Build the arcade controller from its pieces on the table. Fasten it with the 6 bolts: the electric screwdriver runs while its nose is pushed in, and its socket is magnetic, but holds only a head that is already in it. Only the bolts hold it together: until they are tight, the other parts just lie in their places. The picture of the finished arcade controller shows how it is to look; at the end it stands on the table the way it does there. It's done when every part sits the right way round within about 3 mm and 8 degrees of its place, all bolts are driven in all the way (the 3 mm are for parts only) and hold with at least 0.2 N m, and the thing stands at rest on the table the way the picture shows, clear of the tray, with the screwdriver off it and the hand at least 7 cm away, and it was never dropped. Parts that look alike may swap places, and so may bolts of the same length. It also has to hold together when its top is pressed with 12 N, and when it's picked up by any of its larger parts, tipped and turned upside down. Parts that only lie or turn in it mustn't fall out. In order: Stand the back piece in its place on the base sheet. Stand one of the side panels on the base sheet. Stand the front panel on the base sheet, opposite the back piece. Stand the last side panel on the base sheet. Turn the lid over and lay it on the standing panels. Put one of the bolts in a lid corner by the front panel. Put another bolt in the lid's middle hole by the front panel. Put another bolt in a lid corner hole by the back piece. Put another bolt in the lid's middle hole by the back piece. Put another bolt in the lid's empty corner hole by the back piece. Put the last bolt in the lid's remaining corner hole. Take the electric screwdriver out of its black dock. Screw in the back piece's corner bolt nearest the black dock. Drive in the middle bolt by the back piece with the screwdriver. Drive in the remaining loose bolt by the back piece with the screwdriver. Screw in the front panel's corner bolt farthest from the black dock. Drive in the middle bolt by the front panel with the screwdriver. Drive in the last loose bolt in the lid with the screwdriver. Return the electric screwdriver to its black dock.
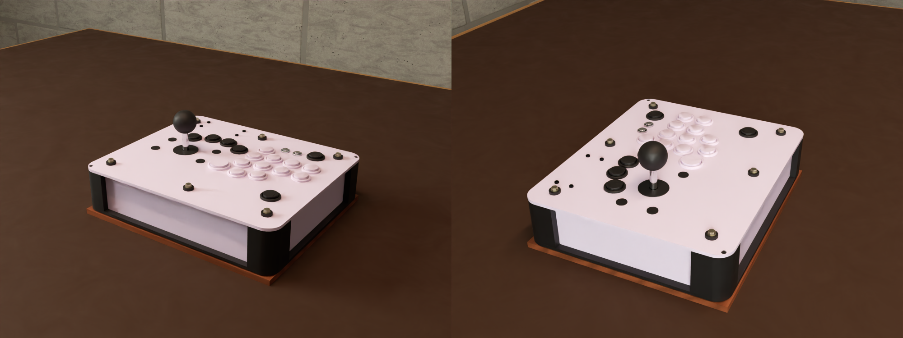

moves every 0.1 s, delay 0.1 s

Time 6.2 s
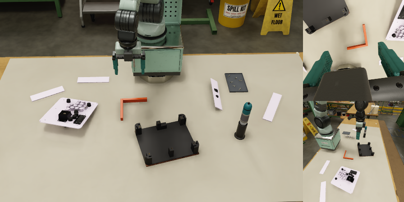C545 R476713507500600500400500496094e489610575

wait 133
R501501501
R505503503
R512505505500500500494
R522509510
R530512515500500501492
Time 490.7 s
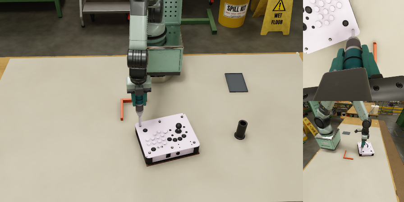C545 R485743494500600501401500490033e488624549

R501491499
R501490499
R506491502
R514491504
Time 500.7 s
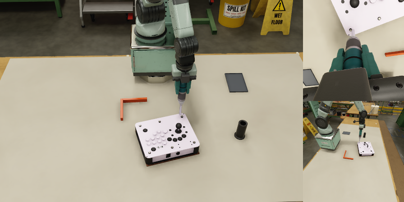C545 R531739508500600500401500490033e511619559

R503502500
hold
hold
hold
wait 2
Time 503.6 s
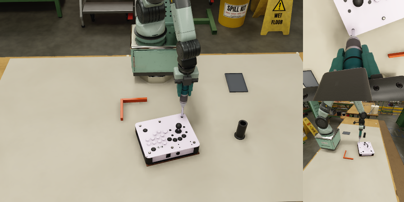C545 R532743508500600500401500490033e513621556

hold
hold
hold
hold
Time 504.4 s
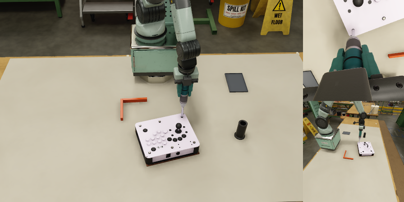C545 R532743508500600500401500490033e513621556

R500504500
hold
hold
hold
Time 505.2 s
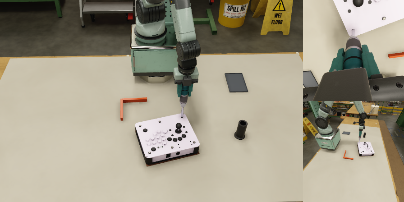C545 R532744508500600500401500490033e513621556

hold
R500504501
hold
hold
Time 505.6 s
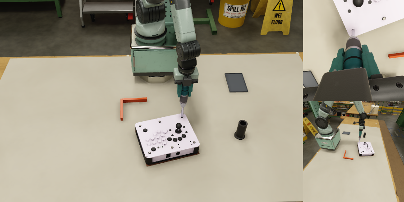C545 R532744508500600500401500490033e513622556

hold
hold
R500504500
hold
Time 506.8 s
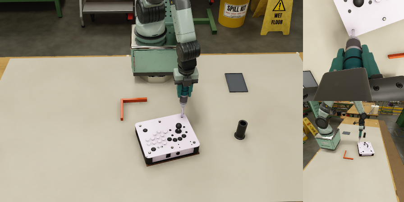C545 R532744508500600500401500490033e513622555

hold
hold
R500504500
hold
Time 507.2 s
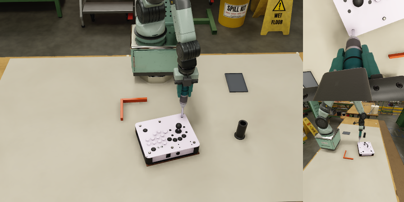C545 R532744508500600500400500490033e513622556

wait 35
R500503500
R500502500
R500499500
R500497500
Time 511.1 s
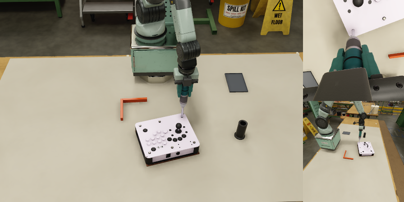C545 R532744508500600500400500490033e513622556

R500495500
R500494500
R501490500
R502489500
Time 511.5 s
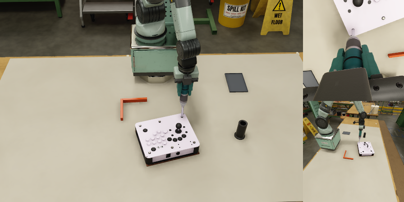C545 R532741508500600500400500490033e512620557

R507489498
R514490494
R524491490
R533492488
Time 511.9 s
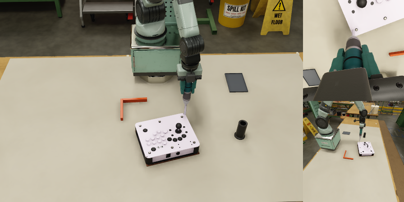C545 R536738507500600500400500490033e513620559

R543492486
R548492485
R552491485
R552490487
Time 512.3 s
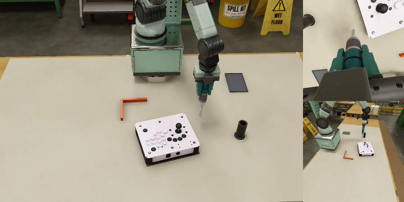C545 R554735501499600500400499490033e521624556

R553490489
R553491489
R553492490
R551493492
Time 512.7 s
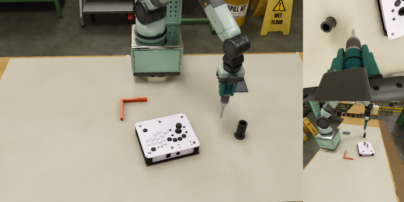C545 R576731496499600500400499490033e531631553

R546498495
R540503496
R529511497
R518518498
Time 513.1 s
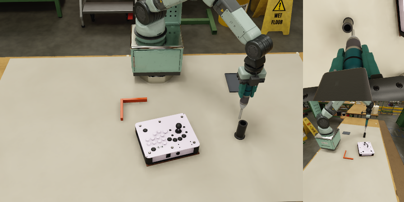C545 R595732494499600500400499490033e543642549

R508524499
R503527500
R500529500
R500530500
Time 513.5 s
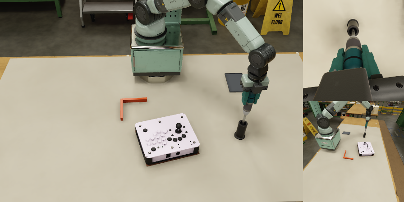C545 R597742494500600500400500490033e546647547

R500526499
R500522499
R500517499
R500513500
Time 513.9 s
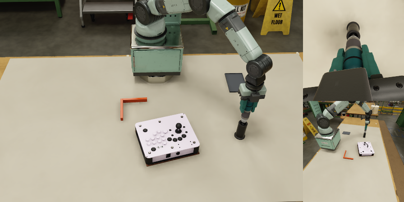C545 R597753493500600500400500490033e549653544

R500508500
R500504500
hold
hold
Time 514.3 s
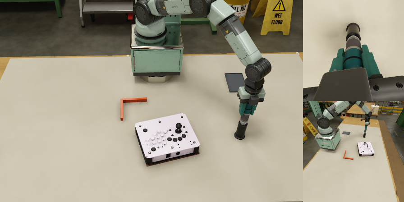C545 R597756493500600500400500490033e549654544

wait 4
R500500500
R499501500
R499502500
R499502500
R500502500
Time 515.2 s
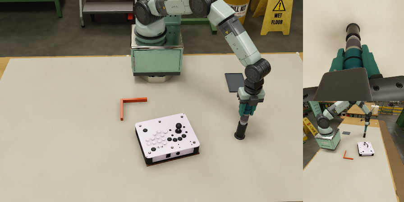C545 R597757493500600499400500490033e549654544

R499503500
hold
R500499500
hold
hold
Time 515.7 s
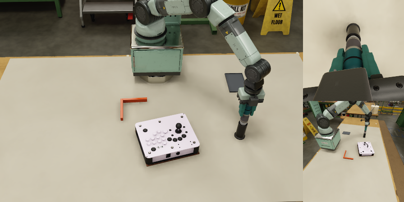C545 R597757493500600500400500490033e549655544

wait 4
R499500500500500500523
hold
hold
hold
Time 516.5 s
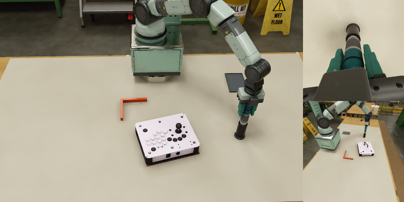C545 R597757493500600499400500490047e549655544

hold
R500496501
R500490500
R501482500
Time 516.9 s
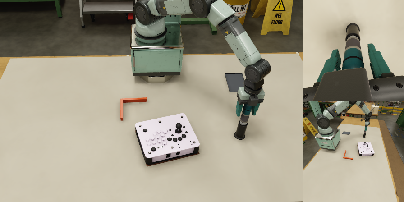C545 R597756493500600499400500490056e549654544

R500475500500500500505
R500467501
R500462501500500500503
R500459501
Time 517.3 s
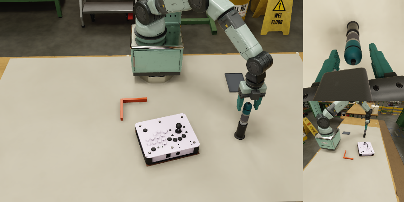C545 R597746493500600499400500490061e547649546

R500461500
R501465500
R501472500
R501480500
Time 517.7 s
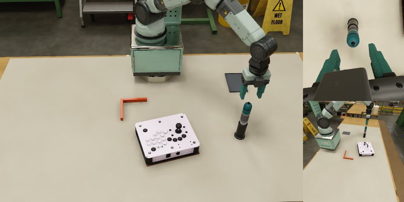C545 R597730494500600499400500490059e544643549

R500487500
R499494500
hold
hold
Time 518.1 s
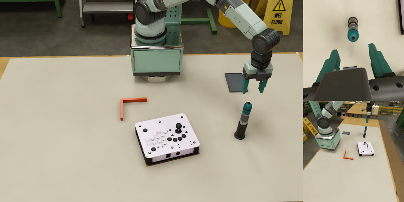C545 R597724494500600499400500490059e543641551

hold
hold
hold
hold
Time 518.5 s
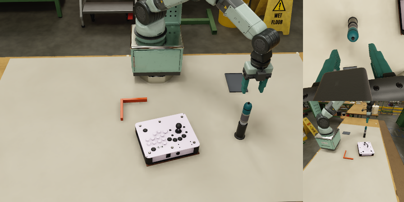C545 R597724494500600499400500490059e543641550

hold
hold
hold
hold
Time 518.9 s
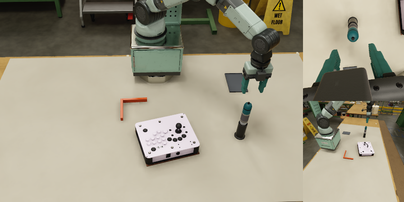C545 R597724494500600499400500490059e543641550

done
